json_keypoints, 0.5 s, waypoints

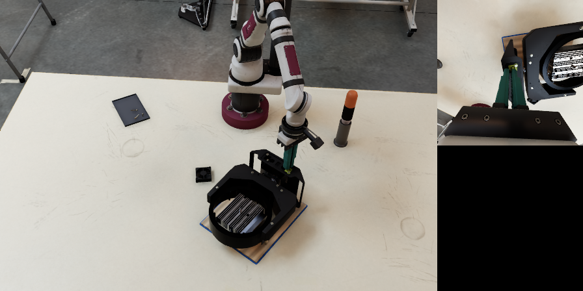R 373 141 162, 0 0 -100, 67 -74 0, 5. Camera 1338 30 1267, -68 -6 -73, -9 100 0
{"arm": {"points": [372.9, 141.5, 281.6, 364.3, 150.6, 161.6, 380.7, 132.3, 161.6]}}

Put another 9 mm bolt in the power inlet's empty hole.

{"arm": {"points": [371.9, 141.1, 283.6, 370.3, 151.1, 163.6, 374.6, 131.6, 163.6]}}
